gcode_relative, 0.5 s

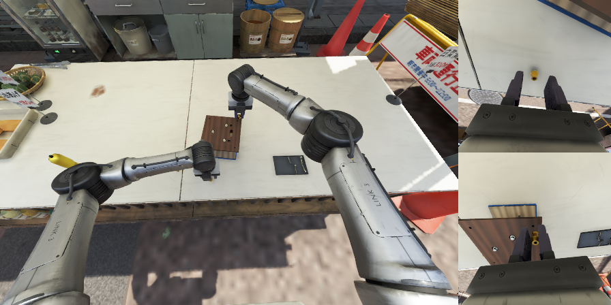R 680 -65 149, 0 0 -100, 0 -100 0, 16. L 439 73 56, 0 0 -100, 1 -100 0, 40. Base. Head -2 63. Camera 223 -2 671, 45 -2 -89, -4 -100 0

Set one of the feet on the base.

T1 G91 G1 X2.3 Y3.8 Z-10.7 A0.0 B0.0 C0.0 S10.4
